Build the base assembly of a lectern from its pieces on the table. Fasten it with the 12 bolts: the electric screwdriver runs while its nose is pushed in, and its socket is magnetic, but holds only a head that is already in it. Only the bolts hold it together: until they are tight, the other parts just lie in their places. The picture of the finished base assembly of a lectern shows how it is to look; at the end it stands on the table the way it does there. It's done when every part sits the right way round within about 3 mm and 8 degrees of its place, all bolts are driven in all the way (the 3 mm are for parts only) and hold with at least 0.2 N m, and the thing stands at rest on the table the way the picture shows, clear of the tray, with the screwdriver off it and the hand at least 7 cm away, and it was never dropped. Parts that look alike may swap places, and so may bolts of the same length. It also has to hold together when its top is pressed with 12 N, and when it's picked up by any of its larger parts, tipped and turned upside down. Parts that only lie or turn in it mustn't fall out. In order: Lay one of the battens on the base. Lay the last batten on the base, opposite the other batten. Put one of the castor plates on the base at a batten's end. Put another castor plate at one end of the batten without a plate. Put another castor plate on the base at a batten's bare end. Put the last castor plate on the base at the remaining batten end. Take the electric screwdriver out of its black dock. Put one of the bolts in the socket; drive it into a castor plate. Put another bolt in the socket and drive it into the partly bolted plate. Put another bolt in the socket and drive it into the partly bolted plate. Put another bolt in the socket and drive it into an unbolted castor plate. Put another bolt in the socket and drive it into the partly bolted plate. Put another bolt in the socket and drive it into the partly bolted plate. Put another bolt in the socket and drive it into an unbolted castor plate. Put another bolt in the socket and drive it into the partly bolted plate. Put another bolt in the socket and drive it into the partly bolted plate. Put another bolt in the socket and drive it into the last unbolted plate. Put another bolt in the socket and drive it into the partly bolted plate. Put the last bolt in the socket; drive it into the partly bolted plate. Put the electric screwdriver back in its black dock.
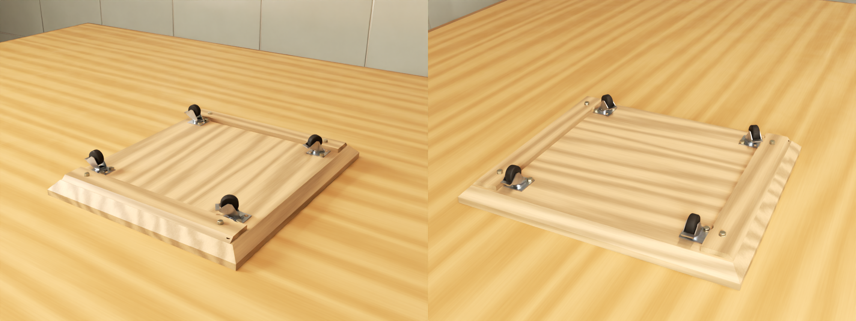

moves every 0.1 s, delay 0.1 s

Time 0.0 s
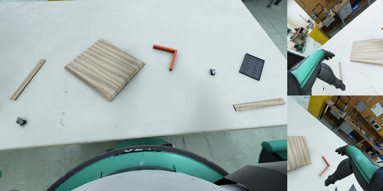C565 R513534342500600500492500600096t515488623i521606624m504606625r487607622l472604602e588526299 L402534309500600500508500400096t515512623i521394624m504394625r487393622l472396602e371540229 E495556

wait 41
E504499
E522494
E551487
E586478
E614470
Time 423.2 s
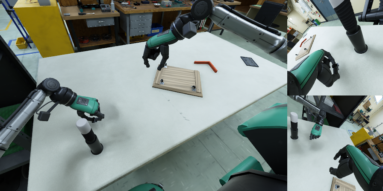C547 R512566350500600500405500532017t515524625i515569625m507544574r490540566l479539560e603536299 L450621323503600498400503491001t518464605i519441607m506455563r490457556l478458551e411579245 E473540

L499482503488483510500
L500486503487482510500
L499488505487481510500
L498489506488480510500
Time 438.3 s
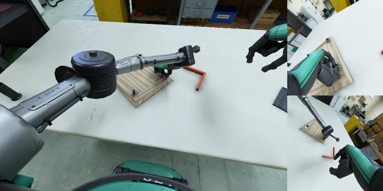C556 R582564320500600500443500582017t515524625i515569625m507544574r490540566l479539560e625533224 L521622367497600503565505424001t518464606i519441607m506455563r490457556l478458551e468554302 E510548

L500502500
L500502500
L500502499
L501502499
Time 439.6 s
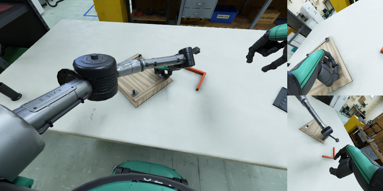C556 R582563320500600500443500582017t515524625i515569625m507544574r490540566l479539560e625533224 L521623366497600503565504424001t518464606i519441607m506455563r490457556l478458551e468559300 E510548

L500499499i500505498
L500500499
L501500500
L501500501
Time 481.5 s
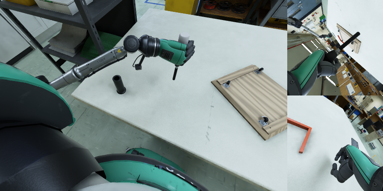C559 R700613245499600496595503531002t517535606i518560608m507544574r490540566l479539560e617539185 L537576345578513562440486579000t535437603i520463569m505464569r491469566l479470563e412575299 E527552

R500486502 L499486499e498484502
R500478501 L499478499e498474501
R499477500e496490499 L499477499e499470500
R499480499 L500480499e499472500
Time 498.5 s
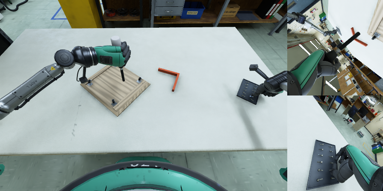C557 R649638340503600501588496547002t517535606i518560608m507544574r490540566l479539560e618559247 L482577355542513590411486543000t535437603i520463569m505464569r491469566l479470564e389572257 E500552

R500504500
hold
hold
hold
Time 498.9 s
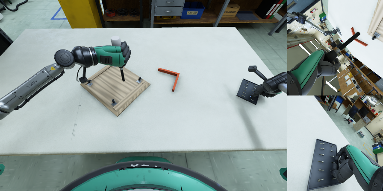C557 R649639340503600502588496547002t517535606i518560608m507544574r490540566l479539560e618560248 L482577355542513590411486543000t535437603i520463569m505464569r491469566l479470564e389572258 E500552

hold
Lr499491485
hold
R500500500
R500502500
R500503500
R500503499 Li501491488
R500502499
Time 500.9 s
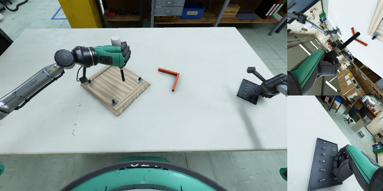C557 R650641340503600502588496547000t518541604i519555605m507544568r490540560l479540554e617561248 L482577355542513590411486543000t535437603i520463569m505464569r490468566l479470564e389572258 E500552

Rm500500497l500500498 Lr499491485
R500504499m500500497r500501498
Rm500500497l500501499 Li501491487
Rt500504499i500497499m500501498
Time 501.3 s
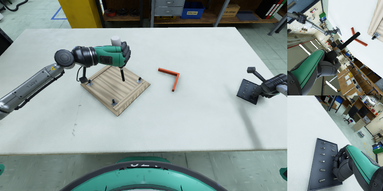C557 R650641340504600502588496547000t518541604i519554606m507544565r490541558l479540552e617561248 L482577355542513590411486543000t535437603i520463569m505464569r491469566l479470564e389572258 E500552

Rr499501499l500501499
hold
Rm500500499l500501499 Lm500493488
Rr500501499 Lr500491485
hold
Rr500501499
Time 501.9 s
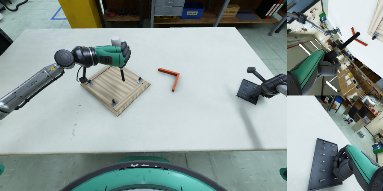C557 R650641340504600502588496547000t518541605i519554606m507545563r490542556l478542551e617561248 L482577355542513590411486543000t535437603i520463569m506464569r491468566l479470564e389572258 E500552

Re486529492
R500503499
R502501496t500503499
R500498498t499502499i500498500m500500501r500500501l500500501
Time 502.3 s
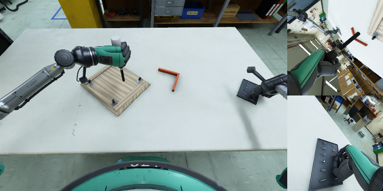C557 R649641340503600502588496547000t518541605i519554606m507545563r490543556l478542551e614568246 L482577355542513590411486543000t535437603i520463569m506464569r491468566l479470564e389572258 E500552

R499494499m500500503r500500502l500499502
R500492499t500502499r500499502 Lr499492485
R500494499i501497499r500499502
Rt501503499r500500501
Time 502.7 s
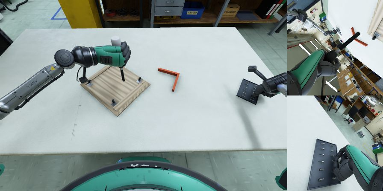C557 R649639340503600502588496547000t518541605i519554607m507545565r490542558l478541553e615567245 L482577355542513590411486543000t535437603i520463569m506464569r491469566l479470564e389572258 E500552

Rt501504498i501496498r500501499
Rt501505498i501495498m500500499l501500499
Rm500500498r500501498l500501499
Ri500495497l500501498
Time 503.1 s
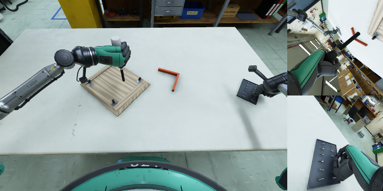C557 R649639340503600502588496547000t518541606i520554607m507545565r490543557l478541552e615567245 L482577355542513590411486543000t535437603i520463569m506464569r491469566l479470564e389572258 E500552

hold
Rm500500499r500500499
hold
R500499500
R500497500 L502499498500500498500
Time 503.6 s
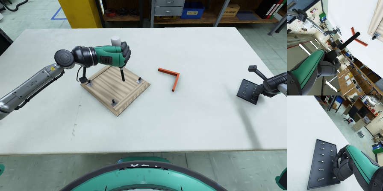C557 R649638340503600502588496547000t518541606i519554607m507545563r490543556l478542551e615567245 L482577355542513590411486543000t535437603i520463569m506464569r491469566l479470564e389572258 E500552

R501494500 L505499495500500496500r499492484
R500489499 L509498493500500493500
R497484500500499501500 L511497492500500491500
R487483502502496504500 L513498491500500490500
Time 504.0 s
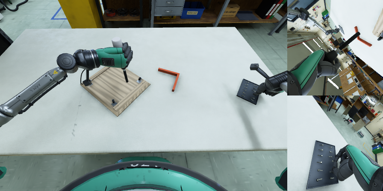C557 R649634340503600502588497548000t518541606i519554607m507545563r490543556l478542551e616565244 L485577352543509590410494543000t535437603i520463569m506464569r491469565l479470564e391576255 E500552

R476483504505492507500 L514497491500499489500
R467486504507489509500 L515497490500499489500
R460489504507487511500 L514496490500500490500
R457491505508486512500 L514497490500500490500
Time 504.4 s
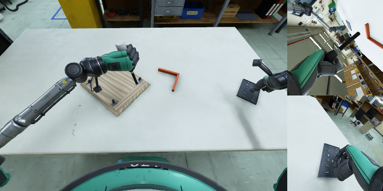C557 R635628342490599510580502560000t518541606i519554607m507545563r490543556l478542551e620560239 L491575348543502590410509543000t535437603i520463569m506464569r491469565l479470564e397584251 E500552

R457492505508486513500 L514498491501500489500
R456492503508486513500i501495497e506486491 L515499491501500489500
R455492501509486513500 L515498491500500490500
R454492498509486513500 L515497491500499490500r499491485
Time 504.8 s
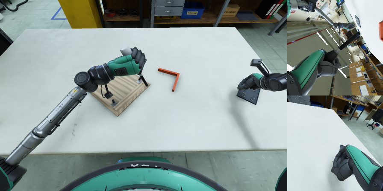C557 R615625344469594517565507576000t518541606i519554607m507545563r490543556l478542551e622554234 L498574344543493590413523543000t535437603i520463569m506464569r491469565l479470564e408593244 E500552

R453491496508486512500 L515498491500499489500
R453490494508486512500 L515498490500500489500m499493487
R453492491508487512500 L514497491501500489500
R453492487508488511500 L514496491501500489500i500491488
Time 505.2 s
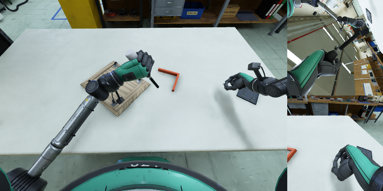C557 R594621341450584520547507588000t518541606i519554607m507545563r490543556l478542551e624550232 L504573340540485590417536543000t535437603i520463569m505464569r491469565l479470564e421600237 E500552

R453493484507488511500 L514497491500499490500
R454493483507488511500 L514498491500499490500
R455494482507488511500 L514500492500500490500e522504490
R462496483505490509500 L512501494500500493500m500493487
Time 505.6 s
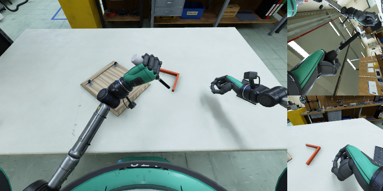C557 R573618334434573518529503596000t518541606i519554607m507545563r490543556l478542551e625545231 L510572337537479591424549542000t535437603i520463569m505464569r491469565l479470564e433603231 E500552

R470497487504493506500 L508501497
R473497489504494505500e501496505 L506501498499501499500e501500501
R473497489503494505500 L505501498499501499500e499500502
R474496489503494505500e497515492 L504502499
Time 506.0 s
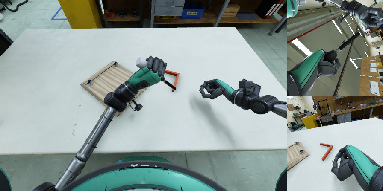C557 R561616329427567515520500598000t518541606i519554607m507545563r490543556l478542551e625543233 L513573336536477590426551543000t535437603i520463569m505464569r491469565l479470564e436603230 E500552

R474497488504494506500e492533479 L503502500e499500502
R476497487504493506500 L502501500500500500500e498498502
R473493489505493506500 L502501499i501491488e498497501
R471495489504494506500 L503505499m500493488e498500501
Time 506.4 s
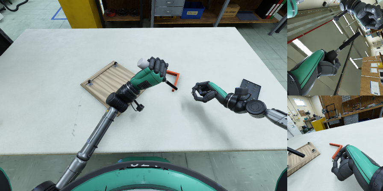C557 R549615324420559511511495599000t518541606i519554607m507545563r490543556l478542551e621557224 L514574336536477590426552543000t535437603i520463569m505464569r491469565l479470564e436603231 E500552

R474493492503495505500 L504504499e498500502
R481493495502496503500 L505504500e497500503
R487492497 L504504500
R491492498 L504503500
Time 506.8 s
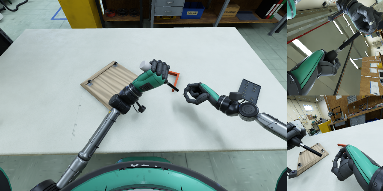C557 R540611321417555509505492600000t518541606i519554607m507545563r490543556l478542551e619561223 L516576335536477590426552543000t535437603i520463569m505464569r491469565l479470564e435603232 E500552

R494493499 L504502499
R495494499 L503502500
R497496499 Ll499491485
Lm501493488
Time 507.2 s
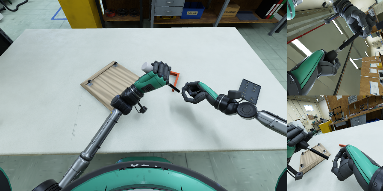C557 R538609321417555509505492600000t518541606i519554607m507545563r490543556l478542551e621556227 L517577335536477590426552543000t535437603i520463569m505464569r491469565l479470564e437603232 E500552

hold
hold
hold
hold
Lm500493488
hold
hold
hold
Lm499493488l499491484
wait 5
L500500500498499500500
L501502500495495500500i501491487
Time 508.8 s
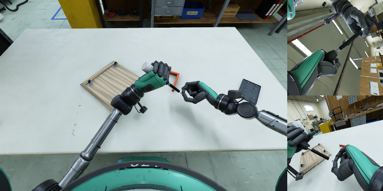C557 R538609321417555509505492600000t518541606i519554607m507545563r490543556l478542551e621556227 L517577336536478591426552542000t535437603i520463569m505464569r491469565l479470564e437603231 E500552

L502505500492492500500
L501507499490490500500m500493488
L500507499490491500500r499491486
L501505500494495500500
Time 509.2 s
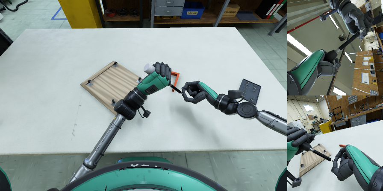C557 R538609321417555509505492600000t518541606i519554607m507545563r490543556l478542551e621556227 L517581336524490597421556525000t535437603i520463569m505464569r491469565l479470564e441603225 E500552

L503503500
L503502500
L503501500500501500500l500491484
L504498500505506500500
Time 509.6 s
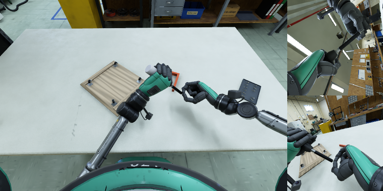C557 R538609321417555509505493600000t518541606i519554607m507545563r490543556l478542551e621556227 L518582336523491597421557524000t535437603i520463569m505464569r491469566l479470564e442603225 E500552

L505496499511511500500
R499499500 L505495499513512500500l499491484
Ri501495496 L505495498513513500500e488499527
L506495497513513500500e484497531
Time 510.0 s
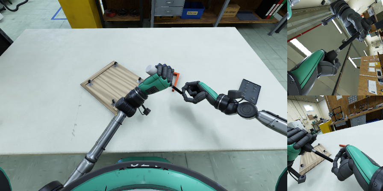C557 R538609321417555509505493600000t518541606i519554607m507545563r490543556l478542551e621556227 L521579335539474588427550547000t535437603i520463569m505464569r491469565l479470564e438603234 E500552

L506495497513513500500e485495532
L505495496513513500500m501493488e488494532
L505495496513513500500
L505495495513513500500
